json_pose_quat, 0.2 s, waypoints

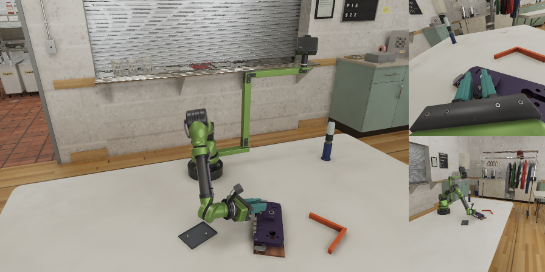R 394 86 70, -18 95 -24, 98 19 0, 22. Camera 1160 -344 725, -88 26 -40, 29 96 -2
{"arm": {"position": [0.394, 0.086, 0.070], "rotation": [0.476, -0.500, -0.606, -0.395], "gripper": 0.022}}

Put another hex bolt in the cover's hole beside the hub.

{"arm": {"position": [0.395, 0.078, 0.074], "rotation": [0.461, -0.513, -0.618, -0.379], "gripper": 0.026}}
